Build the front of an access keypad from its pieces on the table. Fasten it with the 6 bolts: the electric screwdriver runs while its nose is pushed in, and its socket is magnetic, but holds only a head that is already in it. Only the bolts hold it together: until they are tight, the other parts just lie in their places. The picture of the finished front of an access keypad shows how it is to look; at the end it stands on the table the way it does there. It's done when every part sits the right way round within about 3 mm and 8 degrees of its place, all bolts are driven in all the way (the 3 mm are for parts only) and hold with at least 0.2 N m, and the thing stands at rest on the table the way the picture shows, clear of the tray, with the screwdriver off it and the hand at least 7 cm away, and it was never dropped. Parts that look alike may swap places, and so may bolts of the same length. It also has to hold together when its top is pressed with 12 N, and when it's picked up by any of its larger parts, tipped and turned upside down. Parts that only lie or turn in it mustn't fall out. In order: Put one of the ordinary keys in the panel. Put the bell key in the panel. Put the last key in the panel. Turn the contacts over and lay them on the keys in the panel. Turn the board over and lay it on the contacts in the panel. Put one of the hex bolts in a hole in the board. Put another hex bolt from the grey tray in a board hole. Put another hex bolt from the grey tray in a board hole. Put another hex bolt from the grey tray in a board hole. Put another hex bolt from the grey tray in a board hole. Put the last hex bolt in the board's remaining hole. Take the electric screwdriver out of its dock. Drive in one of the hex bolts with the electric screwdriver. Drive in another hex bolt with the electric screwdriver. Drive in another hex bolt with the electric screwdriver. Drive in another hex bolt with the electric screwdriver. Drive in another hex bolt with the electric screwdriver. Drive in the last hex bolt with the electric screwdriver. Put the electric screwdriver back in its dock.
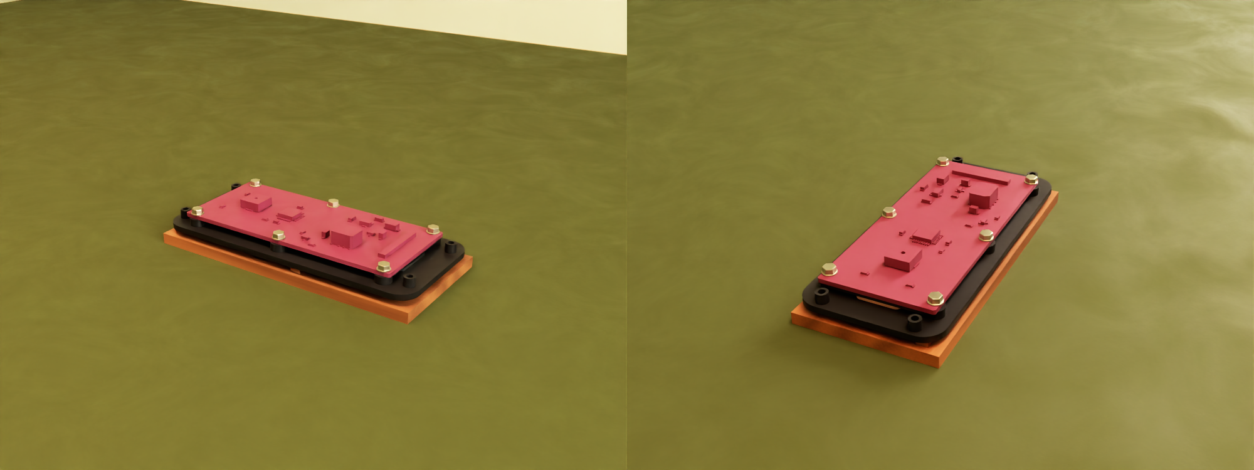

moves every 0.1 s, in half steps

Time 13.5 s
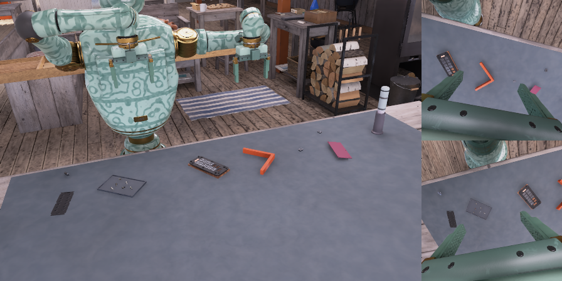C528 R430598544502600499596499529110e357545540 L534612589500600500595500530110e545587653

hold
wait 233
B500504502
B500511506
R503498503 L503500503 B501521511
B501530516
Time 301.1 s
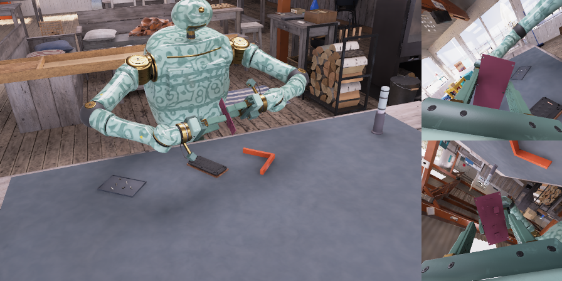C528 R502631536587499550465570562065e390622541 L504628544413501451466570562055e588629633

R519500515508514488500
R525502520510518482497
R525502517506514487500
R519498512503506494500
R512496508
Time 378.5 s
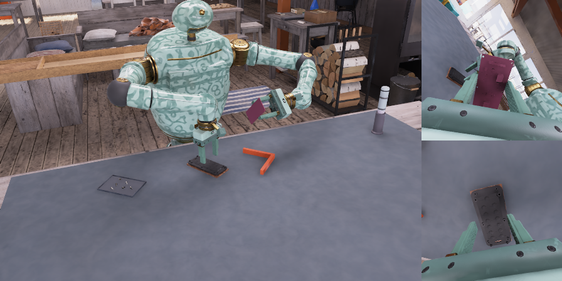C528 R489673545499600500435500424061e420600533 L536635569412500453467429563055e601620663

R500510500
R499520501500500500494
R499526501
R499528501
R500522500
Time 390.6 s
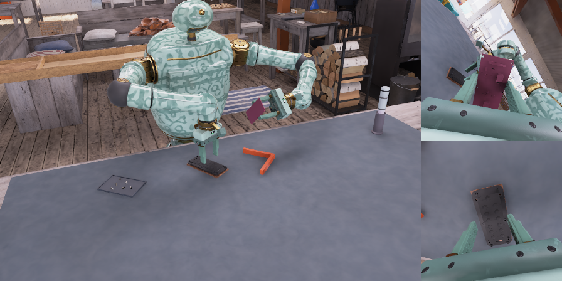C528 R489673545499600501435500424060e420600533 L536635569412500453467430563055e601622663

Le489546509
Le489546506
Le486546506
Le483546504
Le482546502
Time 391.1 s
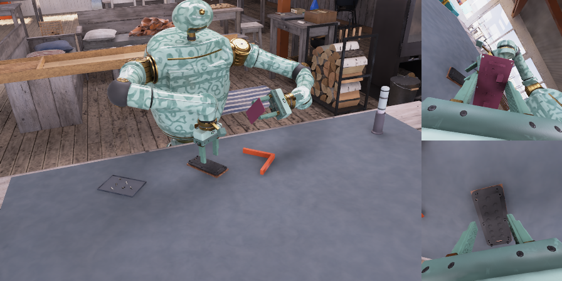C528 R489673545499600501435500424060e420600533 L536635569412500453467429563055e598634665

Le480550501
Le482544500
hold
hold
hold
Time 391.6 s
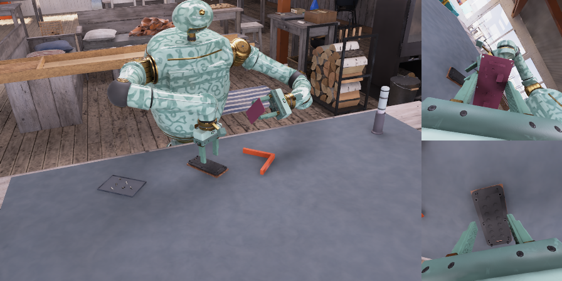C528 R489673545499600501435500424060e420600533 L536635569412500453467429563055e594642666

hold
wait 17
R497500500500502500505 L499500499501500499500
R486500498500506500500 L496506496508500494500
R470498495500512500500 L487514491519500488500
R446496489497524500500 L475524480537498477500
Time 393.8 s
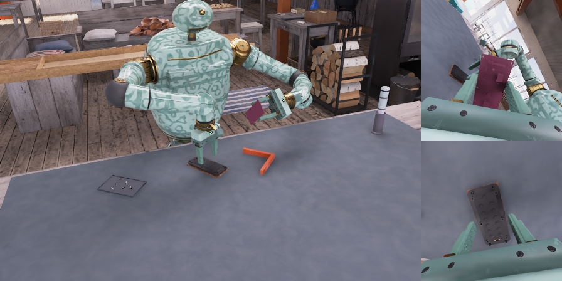C528 R486673544499600501431500427065e417600533 L534636568412507454464427558055e595639664

R424496483499534501510 L467534473551496467500
R407498478500540500500 L464540471557490463500
R401500476500544500507 L463544472557486463500
R398500473500546500500e397500531 L463544472557482460500
R398502473501546501506 L462544471557476460500
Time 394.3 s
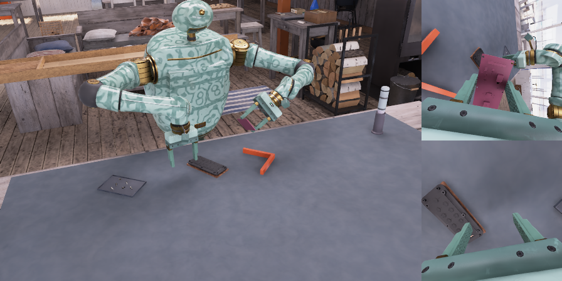C528 R463673538499600500410500457082e393601537 L525647559425554462437424515055e597622646

R397500475501546501500 L456544471554472460500
R397496477499546501508 L450546472552470460500
R400496477499546501500 L446544473547466462500
R401498476499546501506 L440544474545462462500
R401498473500544503500 L435544474540460464500
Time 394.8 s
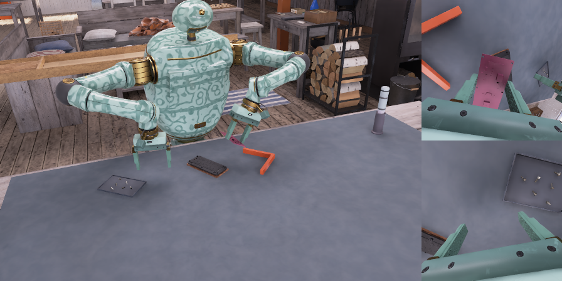C528 R437673531500600501400500499102e368604552 L511660551459589479419454463055e582606617

R402498474501544501506 L429544474538460464500
R407498475500542500500 L424544477532458464500
R418498478499536501500 L424544480526458465500
R441498485499526501500 L434542484520466472500
R464500492499516501500 L450542487513476479500
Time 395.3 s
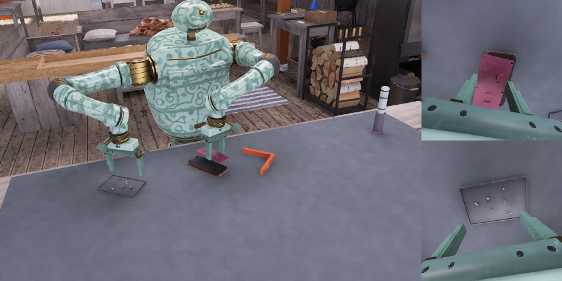C528 R415673525500600501405500532108e355607566 L493672544494600498431494428055e547602596

R483500498 L471538496507486490500
L489530501
L497516503
hold
hold
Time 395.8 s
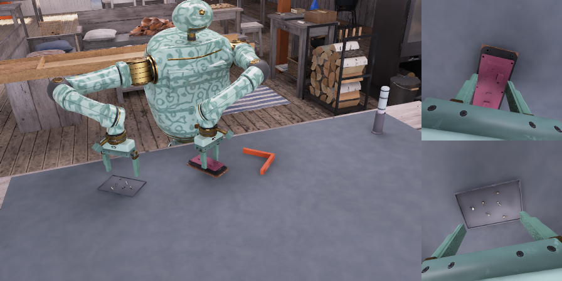C528 R413673525499600501406499535108e355608567 L489679543499600500435499424055e540606594

hold
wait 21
L500500500
L500502500
L500504500500498500500
hold
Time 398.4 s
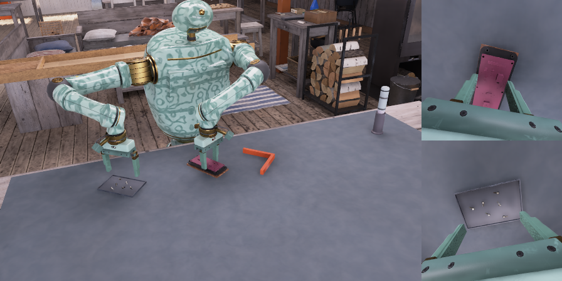C528 R413673525499600501406499535108e355608567 L489680543498600501436499423055e539607594

L499502501
hold
L500500503
L500500503
hold
hold
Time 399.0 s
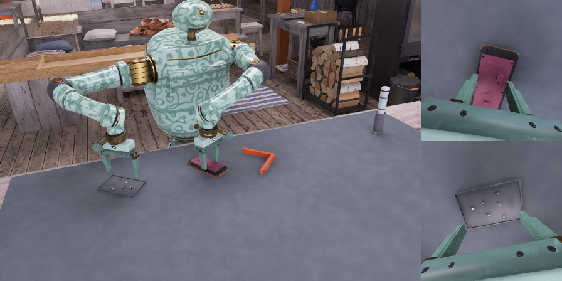C528 R413673525499600501406499535108e355608567 L489680543499600500436499423055e540607594

L499502501
hold
L500498500500500500500
L501498501
hold
hold
hold
L499500501
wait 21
L500500500500502500500
L499500499
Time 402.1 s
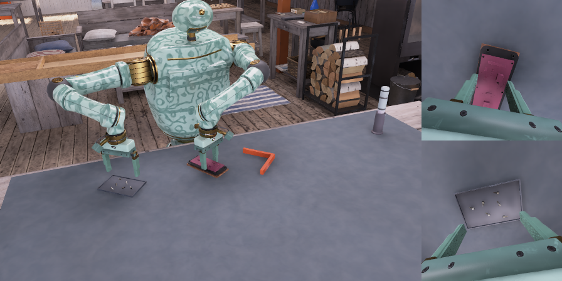C528 R413673525499600501406499535108e355608567 L489680543498600500436499423055e540607594

hold
hold
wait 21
L501500501500500500514
L501500501500500500507
hold
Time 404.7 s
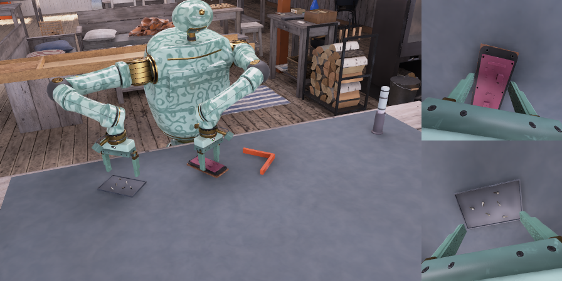C528 R413673525499600501406499535108e355608567 L489680543498600500435499424067e540607594

hold
L499494501
L499488501
L500480500500500500505
L500472500
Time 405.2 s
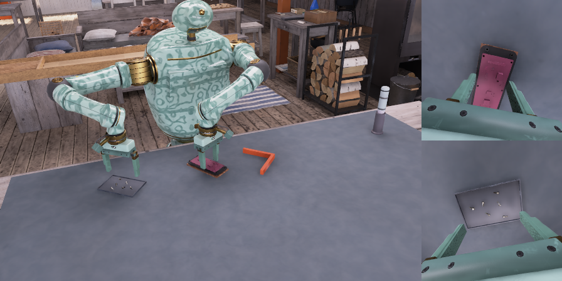C528 R413673525499600501406499535108e355608567 L489678543498600500435499424066e540606594

L500468500
L501474501
L501484501
L499492501
L499496501500500500504
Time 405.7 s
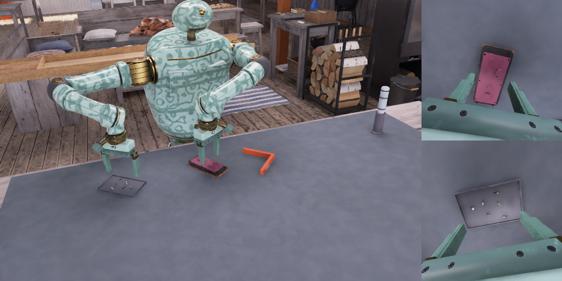C528 R413673525499600501406499535108e355608567 L489673543498600500435499424067e540602594

hold
hold
hold
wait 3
L500500500500500500503
hold
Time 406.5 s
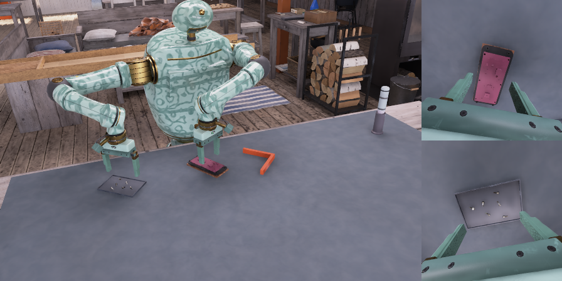C528 R413673525499600501406499535108e355608567 L489673543498600500435499424074e540602594

L499498501500500500494
L500498503
hold
L500500500500500500504
hold
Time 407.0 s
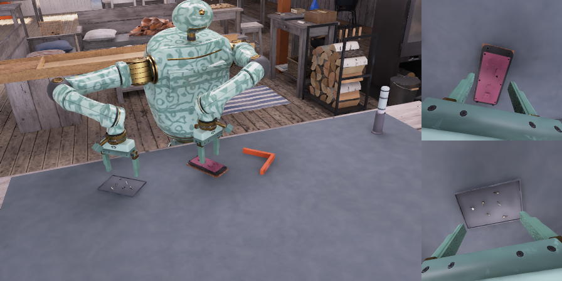C528 R413673525499600501406499535108e355608567 L489673543498600500435499424068e540602594

hold
hold
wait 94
R500498500500500500480
R500502494500506500500
R499506483500516500465
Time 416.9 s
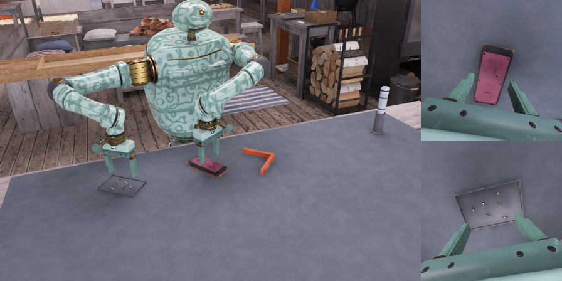C528 R413673523499600501408499538073e355608567 L489673543498600500435499424068e540602594

R497510476500522500500
R497510473500526500477
R497514476500526500500
R499518477500522500487
R497522479500518500500
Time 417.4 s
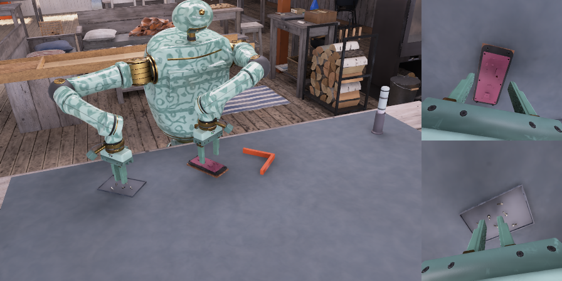C528 R412677517500600502418499557023e358607563 L489673543498600500435499424068e540602594

R496524483500514500495
R497516489499510499500
R500506494499506499500
hold
R500500500
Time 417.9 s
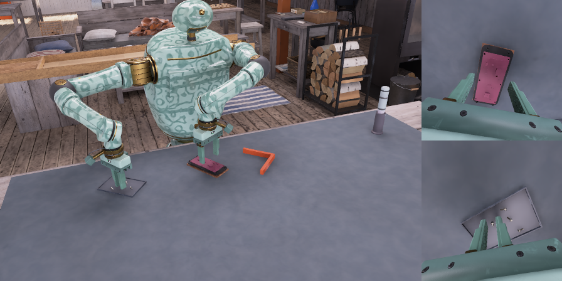C528 R412680514500600502422499563018e359607561 L489673543498600500435499424068e540602594

R500500500499500501500
hold
R500498503500500500500
hold
hold
R500498500
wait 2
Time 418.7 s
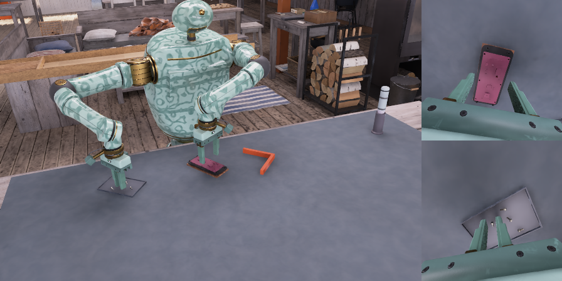C528 R412680514500600501422499563018e359607561 L489673543498600500435499424068e540602594

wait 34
R500500500500500500494
R500502500
R499506501
R500508503
R501510501
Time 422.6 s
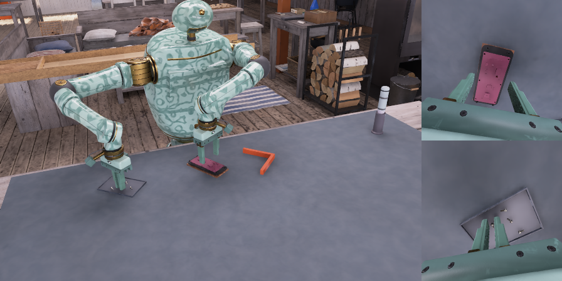C528 R412682514500600501422499563012e359608561 L489673543498600500435499424068e540602594

hold
R500504500
hold
R499502501
hold
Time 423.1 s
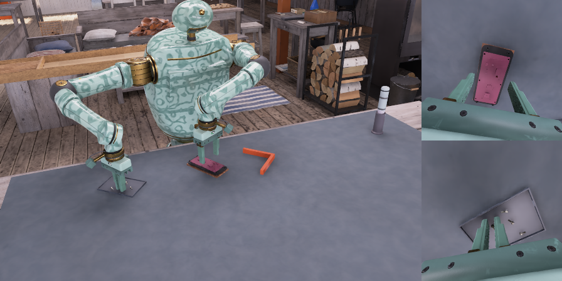C528 R412683514500600501422499563012e360608560 L489673543498600500435499424068e540602594

R500502500
R501502501
R500498500
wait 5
R500500503
hold
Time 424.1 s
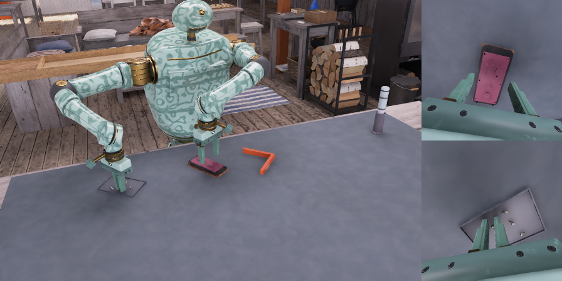C528 R412683514500600501422499563012e360608560 L489673543498600500435499424068e540602594

R500498503500500500495
hold
R500498500500500500497
hold
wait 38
R500496503 L501498501
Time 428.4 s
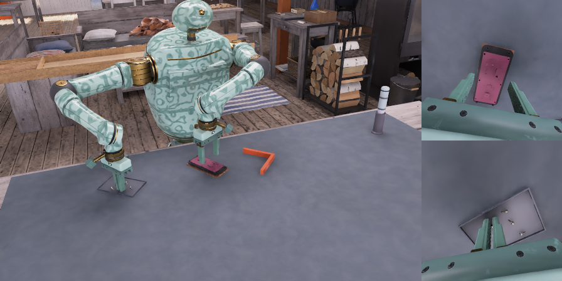C528 R412683514500600502422499563006e360608560 L489673543498600500435499424068e540602594

R500486503 L510496507
R503474503500498500500 L522492514
R516464506504484496500 L544486526
R529460510509468490500 L564480536
R545462513513452482500 L582476544
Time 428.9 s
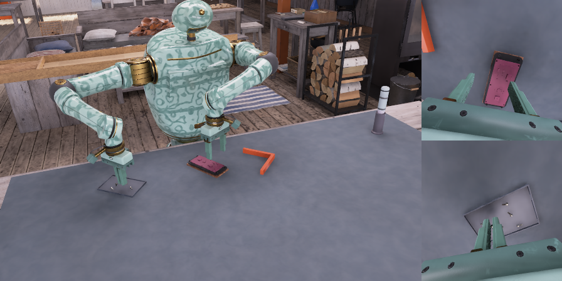C528 R415676515503600505415500553006e360607560 L498670548498600500435499424068e550599597

R552468517516440479500 L589474547
R556470518514436475500 L592472550501500499500
R556470518513438471500 L591472552
R558472519510438468500 L585474549
R558472519508438467500 L575476543501500499500
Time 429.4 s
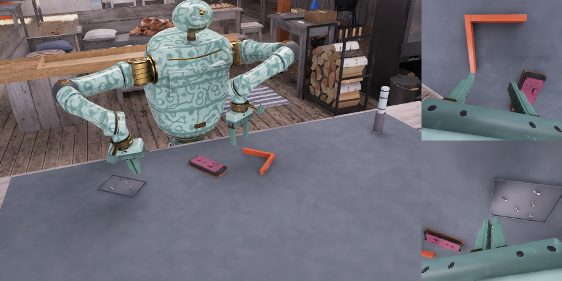C528 R429668520518596523402519501006e365606555 L521663561499600500435499424068e573592610

R558476519507440466500 L553482531
R559478518504442463500 L532490521
R558482517501444460500e526496477 L515494511
R556484515500444457500
R556486515498446455500
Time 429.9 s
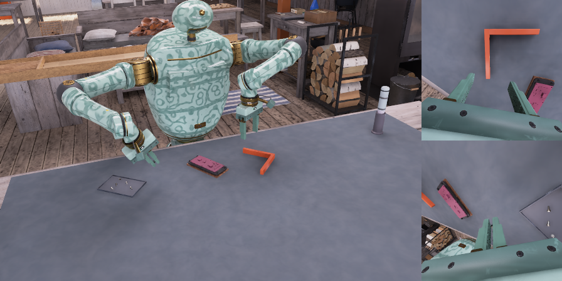C528 R444663525532586540426549453006e371605549 L529661565499600500435499424068e579590616

R558488517496448453500
R558490517495450452500
R556494518494452449500
R555498517491454447500
R553500515490456445500
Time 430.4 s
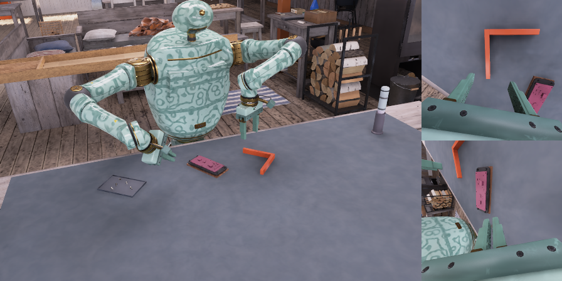C528 R459662529546570554482567428006e379609544 L529661565499600500435500424068e579590616

R556502515488460444500
R556504515487462443500
R555506517484466443500
R556508518484466440500
R556512518482470439500
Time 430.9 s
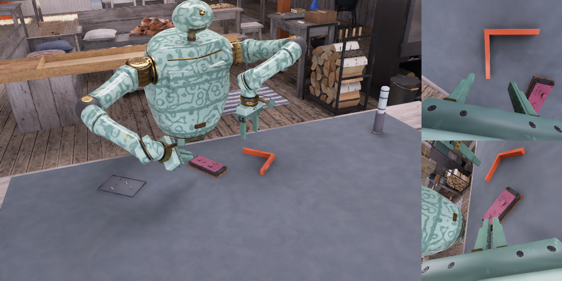C528 R474664533556550565541552425006e388618540 L529661565499600500435500424068e579590616

R555514517482474439500
R550514516483478441500
R546518514484480446500e542538498
R537522512486486455500
R529526510488492465500
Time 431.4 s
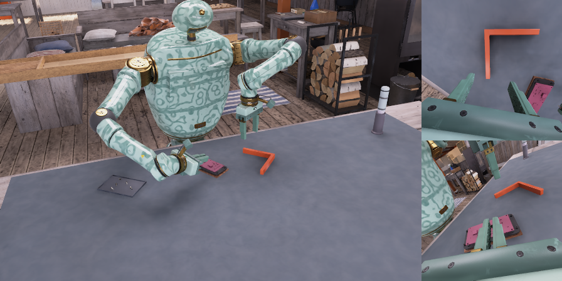C528 R487669536563530572572512432006e399629539 L529661565499600500435500424068e579590616

R519528506493494478500
R510522504496496486500
R504512501
hold
hold
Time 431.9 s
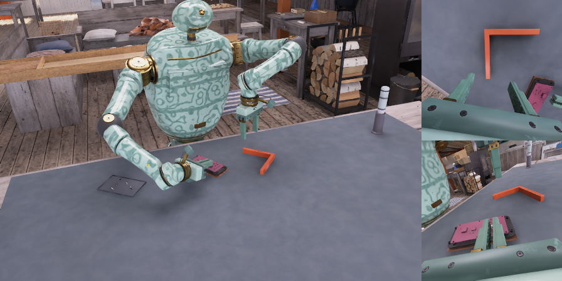C528 R490674537564524573575501434006e403633539 L529661565499600500435500424068e579590616

hold
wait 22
R506498503
R513498506
R528498514
R542498522
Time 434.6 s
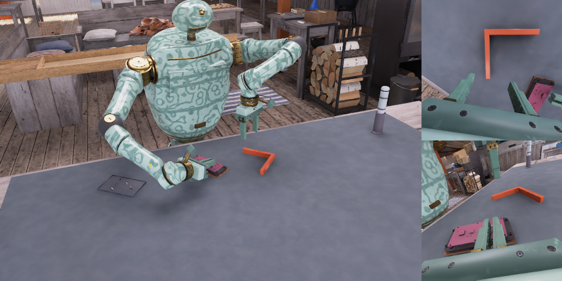C528 R493674538564525573575501434006e405634539 L529661565499600500435500424068e579590616

R550498526
R548500524
R532506518
R512510508
R501508501
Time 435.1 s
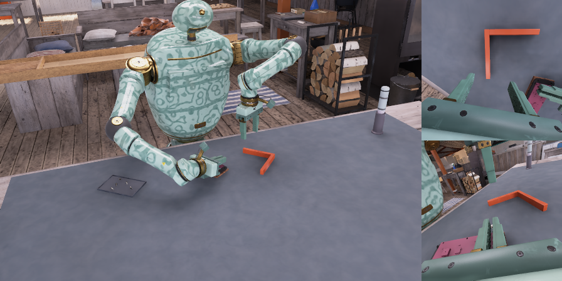C528 R503675543564524573575501434006e411636539 L529661565499600500435500424068e579590616

R500504500
hold
hold
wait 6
R500502500
hold
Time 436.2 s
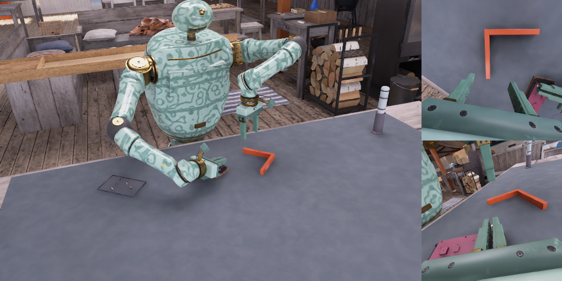C528 R503676543564525573575501434006e411637539 L529661565499600500435500424068e579590616

R500502500
hold
R499502501
R500502503
R500502503
R500502500
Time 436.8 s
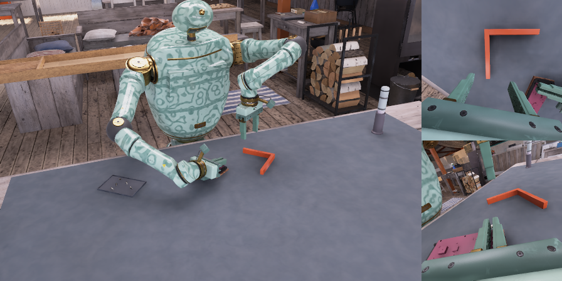C528 R503676543564525573575501434006e411637539 L529661565499600500435500424068e579590616

R500502500
R500502500
R500502500
R500502500
R499502501
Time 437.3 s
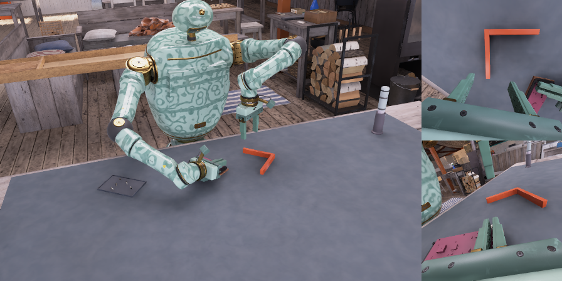C528 R503677542564525573575501434006e412637539 L529661565499600500435500424068e579590616

R499502501
hold
hold
R500500500
hold
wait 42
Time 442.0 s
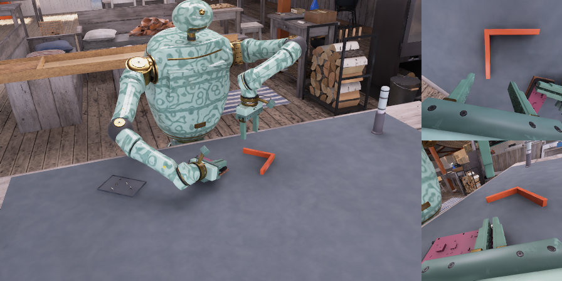C528 R503678542564525573575501434006e412638540 L529661565499600500435500424068e579590616

R499500501500500500506
hold
R499498501500500500505
R499490501
R499480501
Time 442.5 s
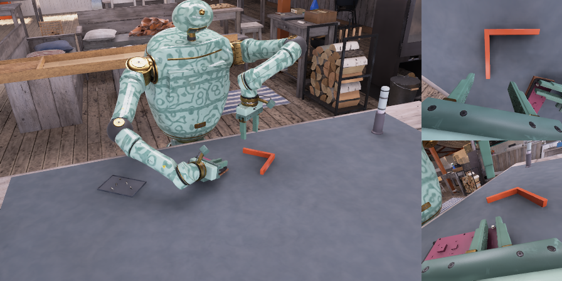C528 R503677542564525573575501434017e412637539 L529661565499600500435500424068e579590616

R477470496487502496500
R444464485467506492500e414456501
R415460478453510487500
R405462477448510486504
R402466477444506490500
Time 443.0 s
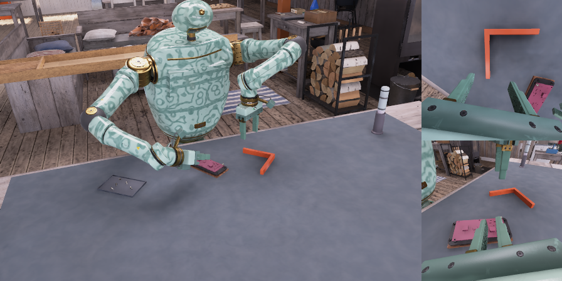C528 R485668537572541556569471434017e389627542 L528661565499600500435500424068e579590616

R401470479442504493500
R397476483440500498500
R390482485438498503504
R390490488438494512504
R389498489437492519497
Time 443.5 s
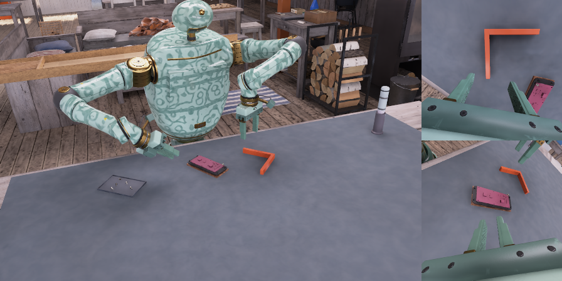C528 R457663532570567526571442461018e363613557 L529661565499600500435500424068e579590616

R389506486442488526500
R386514484447482533500
R390522482456480541500
R390528479464478546500
R390534479474478550500
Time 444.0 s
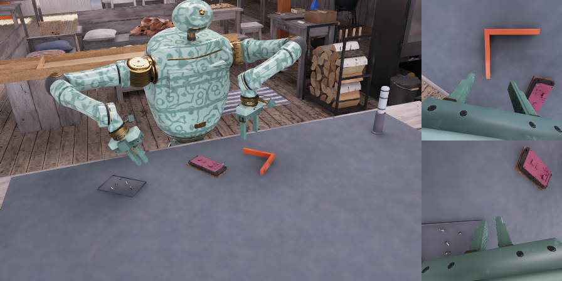C528 R428667527541591501591459498018e351605572 L529661565499600500435500424068e579590616

R390540479482478553500
R395546479490478553500
R408548480497482548500
R437544486502488537500
R464536492503494521500
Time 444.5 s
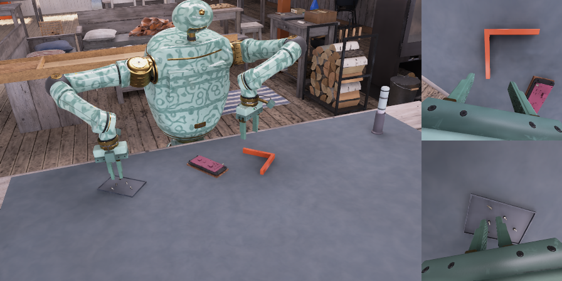C528 R406678522504600498599496515018e352605571 L529661565499600500435500424068e579590616

R484522497502498510500
R494510500
hold
hold
hold
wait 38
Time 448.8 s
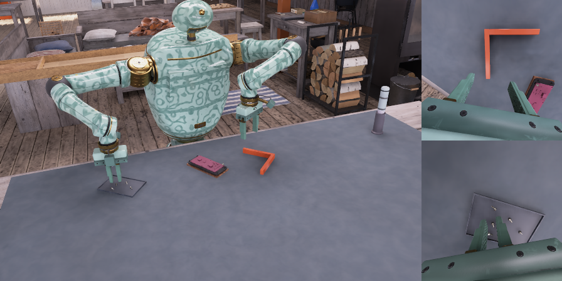C528 R405680522502600499599499515018e353606570 L529661565499600500435500424068e579590616

R499500501500500500494
R499502501500506500500
R500506503500512500500
R501508501500512500500
R501508501
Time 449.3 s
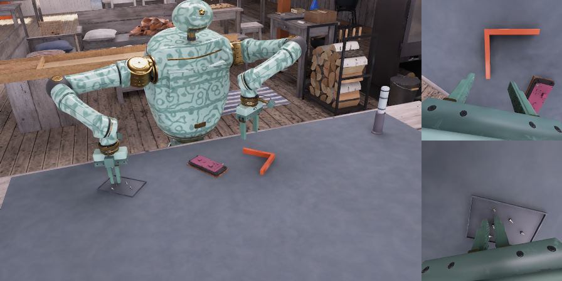C528 R405682522501600499600499509012e353606570 L529661565499600500435500424068e579590616

R501506501
R500504500
R500502500
R500502500
hold
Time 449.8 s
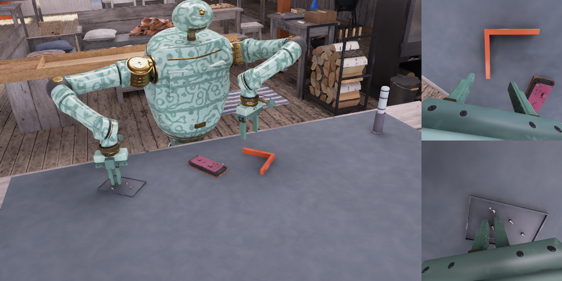C528 R405683522501600499600499508012e353607569 L529661565499600500435500424068e579590616

R500502500
hold
hold
R500502500
R500504500
R500500500
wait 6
R499498501
